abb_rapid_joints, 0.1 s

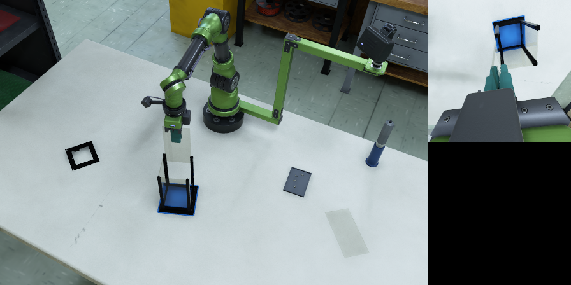R joints 4 9 8 90 -32 98 -137, 387 21 281, 0 -1 -100, 93 37 0, 6. Camera 1149 536 1326, -58 -29 -76, -46 89 1
MoveAbsJ [4.1,9.2,8.4,89.5,-31.6,97.5,-137.0], vmax, fine, tool0;
g_MoveTo 5.9;

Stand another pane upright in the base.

MoveAbsJ [4.4,9.7,8.4,92.8,-28.8,92.4,-135.3], vmax, fine, tool0;
g_MoveTo 0.4;
